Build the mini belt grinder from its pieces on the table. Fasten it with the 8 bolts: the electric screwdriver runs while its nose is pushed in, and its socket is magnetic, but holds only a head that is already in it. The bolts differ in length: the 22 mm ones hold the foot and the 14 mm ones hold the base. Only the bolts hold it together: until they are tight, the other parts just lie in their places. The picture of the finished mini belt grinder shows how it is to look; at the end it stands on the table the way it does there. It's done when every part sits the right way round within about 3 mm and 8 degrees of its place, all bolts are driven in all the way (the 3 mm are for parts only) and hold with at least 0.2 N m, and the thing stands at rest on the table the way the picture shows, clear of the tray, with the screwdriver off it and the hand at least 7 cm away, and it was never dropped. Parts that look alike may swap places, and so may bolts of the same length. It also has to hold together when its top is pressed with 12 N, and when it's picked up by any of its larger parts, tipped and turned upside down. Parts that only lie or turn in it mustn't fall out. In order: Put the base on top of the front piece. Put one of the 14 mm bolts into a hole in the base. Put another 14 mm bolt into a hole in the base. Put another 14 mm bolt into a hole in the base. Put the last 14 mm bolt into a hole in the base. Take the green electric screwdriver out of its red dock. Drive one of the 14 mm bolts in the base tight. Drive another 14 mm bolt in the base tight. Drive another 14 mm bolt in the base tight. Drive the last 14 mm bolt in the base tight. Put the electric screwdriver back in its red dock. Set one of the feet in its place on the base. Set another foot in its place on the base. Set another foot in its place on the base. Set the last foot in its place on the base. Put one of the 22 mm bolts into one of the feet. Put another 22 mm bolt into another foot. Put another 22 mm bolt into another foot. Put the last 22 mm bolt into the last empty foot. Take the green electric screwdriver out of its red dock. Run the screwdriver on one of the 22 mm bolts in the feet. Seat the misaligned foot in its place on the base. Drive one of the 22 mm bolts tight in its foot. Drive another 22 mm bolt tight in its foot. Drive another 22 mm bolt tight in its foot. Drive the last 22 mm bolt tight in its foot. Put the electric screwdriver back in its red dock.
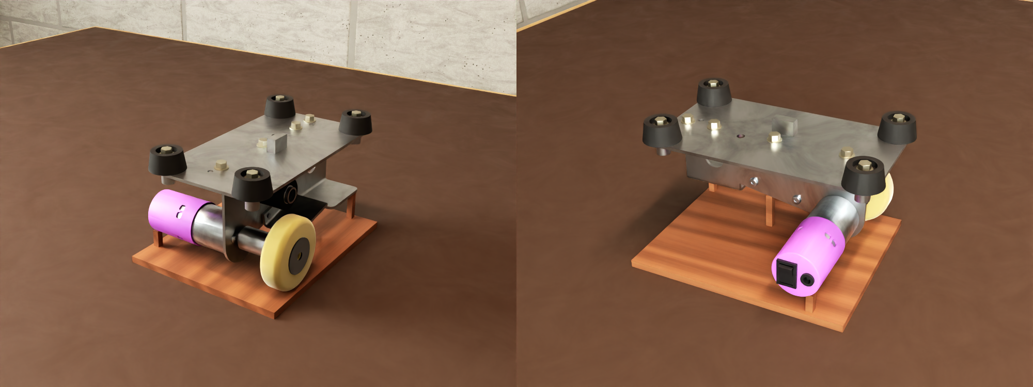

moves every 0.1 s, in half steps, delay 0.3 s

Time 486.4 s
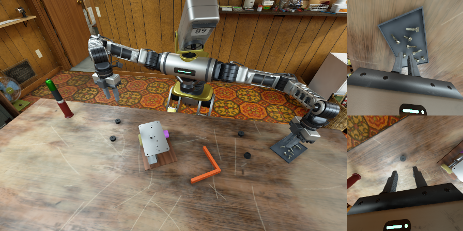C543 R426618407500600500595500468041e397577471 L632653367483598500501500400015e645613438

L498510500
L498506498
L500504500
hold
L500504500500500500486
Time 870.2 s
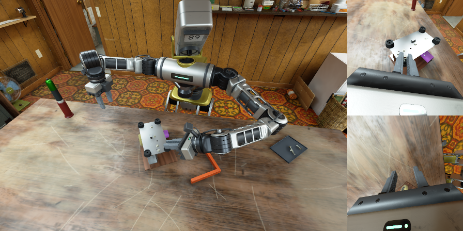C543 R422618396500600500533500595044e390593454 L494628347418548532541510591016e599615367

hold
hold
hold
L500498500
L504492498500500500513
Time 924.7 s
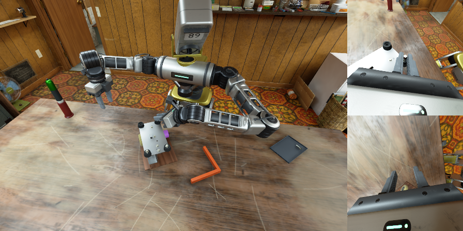C543 R422618396500600500533500595044e390592454 L480627385425550544555507583011e592617364

L500502500500500500506
hold
L500500500
hold
hold
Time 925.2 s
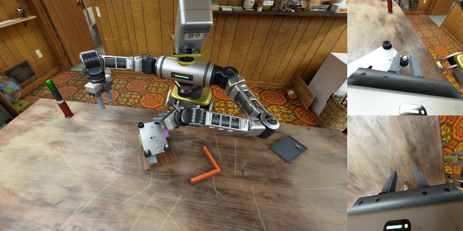C543 R422618396500600500533500595044e390592454 L481628385424546545554508584018e593619365

hold
hold
hold
L500496500
L502492500500500500513
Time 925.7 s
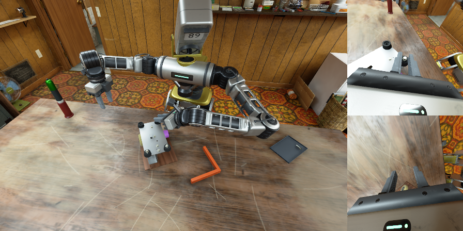C543 R422618396500600500533500595044e390592454 L481628385424546545554508584017e593619365

L508486497
L517482492
L524480486
L528482485
L522486486
L513492491
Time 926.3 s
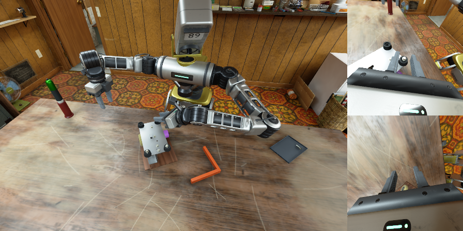C543 R422618396500600500533500595044e390592454 L482626384424546545554508584030e594618365

L504496496
hold
hold
L500500500
hold
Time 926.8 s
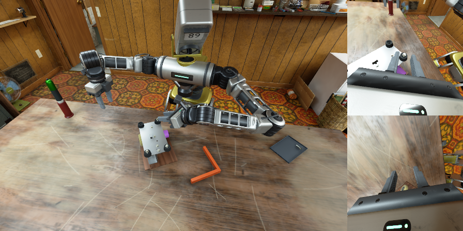C543 R422618396500600500533500595044e390592454 L487622381424546545554508584030e598617367

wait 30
L504500498498498498500
L517500496498494496500
L533502493497486494488
L549504489495476489500
L568504485494468483500
L589506479492460479500
L599510476492454477500
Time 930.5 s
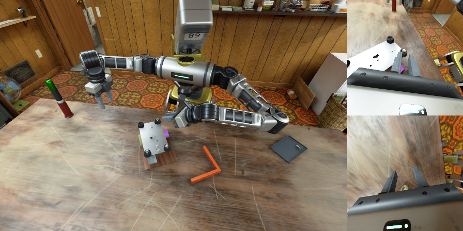C543 R422618396500600500533500595044e390592454 L491623380423549541550507586018e602615368

L601512479495454475500
L601512481499456476500
L603514481501456474500
L605514481501454474500
L604514483503454474500
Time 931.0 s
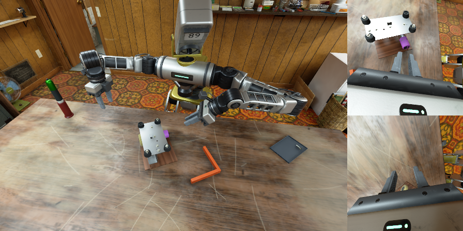C543 R422618396500600500533500595044e390592454 L514625375424565508516507598018e624606385

L606514485507456477500
L608514487509454477500e528496577
L610514490511454475500
L608514487512456477500
L606514485514456479500
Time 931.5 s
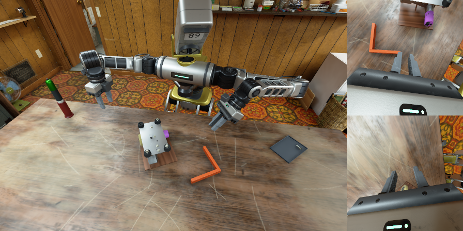C543 R422618396500600500533500595044e390592454 L545629370446581480472505596018e638601408

L610516488516454480500e507498545
L612514488518454480500
L608512489518454482500
L605516493520456482500
L607516493522454484500
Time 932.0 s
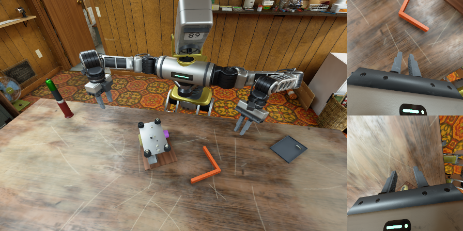C543 R422618396500600500533500595044e390592454 L574632367473593473435503576018e642601426

L609516494522454486500
L603514495521454490500
L601514495523456492500
L601514497525454493500
L601518499527454495500e499498486
